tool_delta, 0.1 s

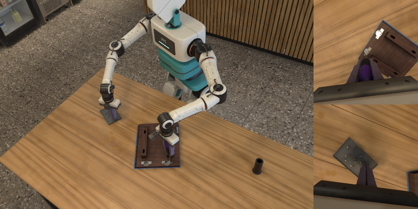R -429 1462 1254, 0 100 0, 92 0 -39, 2. L -69 1345 891, 1 100 0, -64 0 77, 31. Base. Camera 1479, -8 74 67, 99 10 0

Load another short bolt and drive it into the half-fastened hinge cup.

R503500478498498505499 L499500483500500500492 B500500500
